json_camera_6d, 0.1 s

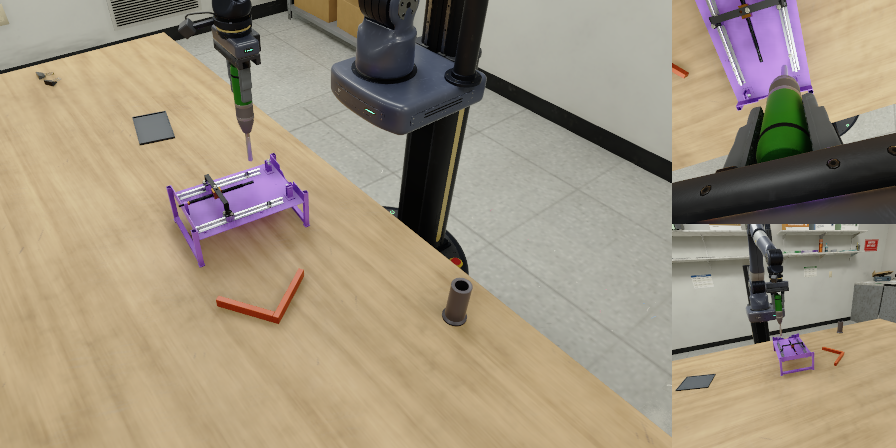R -190 -267 1095, -1 74 67, -55 -57 62, 37. Base. Camera 842, 1 -74 -67
{"arm": {"position": [-0.190, -0.267, 1.095], "rotation": [-0.837, 0.362, -0.410, -0.547, -0.567, 0.616], "gripper": 0.037}, "base": [0.000, 0.000, 0.000]}

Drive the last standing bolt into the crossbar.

{"arm": {"position": [-0.165, -0.283, 1.119], "rotation": [-0.837, 0.366, -0.407, -0.547, -0.568, 0.615], "gripper": 0.000}, "base": [0.000, 0.000, 0.000]}
